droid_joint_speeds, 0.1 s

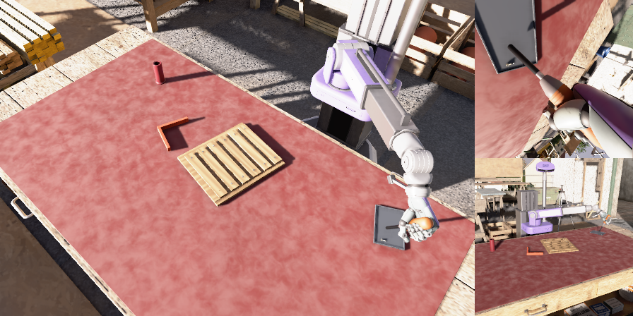R joints -42 101 234 -2 -50 -104, 725 558 134, 93 3 -37, -24 80 -55, 0, tips 36 65 102, 19 31 74, 6 29 74, -8 26 68, -20 28 68. Torso joints 400. Base. Camera 1391 502 1092, -48 -41 -77, -64 77 0

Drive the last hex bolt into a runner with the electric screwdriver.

[0.04, -0.04, -0.085, 0.01, 0.49, -0.04, 1.00, 0.000, 0.000, 0.000, 0.000, 0.000, 0.000, 0.000, 0.000, 0.000, 0.000, 0.000, 0.000, 0.000, 0.000, 0.000, 0.000, 0.000, 0.000, 0.00]
